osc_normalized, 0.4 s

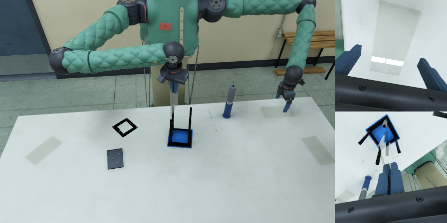R 651 -38 340, -9 4 -100, -48 -88 0, 2. L 517 596 71, 0 1 -100, 100 -2 0, 105. Base. Camera 1534 -140 1114, -69 5 -72, 8 100 -1

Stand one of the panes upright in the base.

[0.014, -0.010, -0.073, 0.006, 0.016, -0.001, 1.00, 0.000, 0.000, 0.000, 0.000, 0.000, 0.000, -0.92, 0.000, 0.000, 0.000]
